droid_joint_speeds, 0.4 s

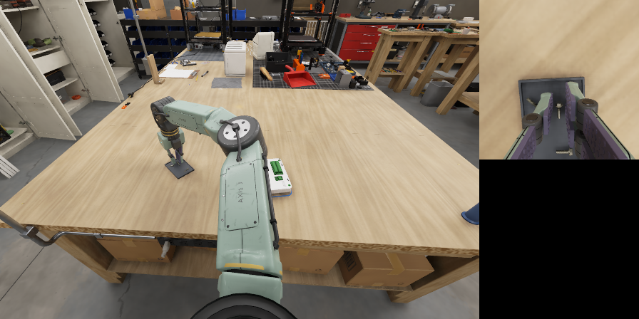R joints 4 102 -107 60 -73 73 11, 847 302 27, 10 10 -99, 68 -74 0, 14. Torso joints 594. Base. Camera 240 4 571, 75 3 -66, 5 -100 0

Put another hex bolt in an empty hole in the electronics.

[0.00, -0.02, -0.01, 0.01, -0.01, -0.02, 0.00, 0.88, 0.000, 0.000, 0.000, 0.000]
